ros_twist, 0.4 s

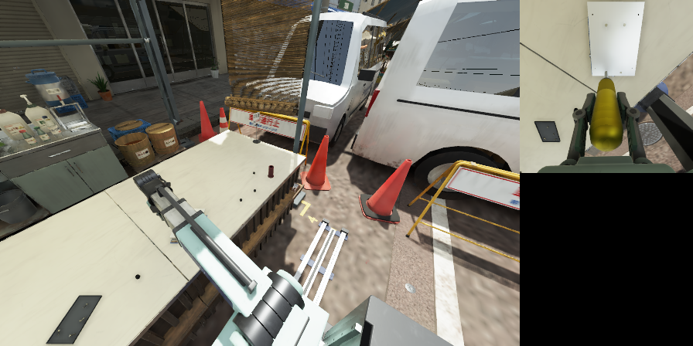R 641 -53 209, 1 -3 -100, -77 -63 1, 35. Base. Head -54 39. Camera 5 101 871, 46 -63 -63, -81 -59 0

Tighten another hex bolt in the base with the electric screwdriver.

twist: {linear: {x: 0.054, y: -0.073, z: 0.080}, angular: {x: 0.00, y: 0.00, z: 0.00}}
gripper: {position: 0.000}
cmd_vel: {linear: {x: 0.000, y: 0.000}, angular: {z: 0.000}}
head: {pan: 0.00, tilt: 0.00}
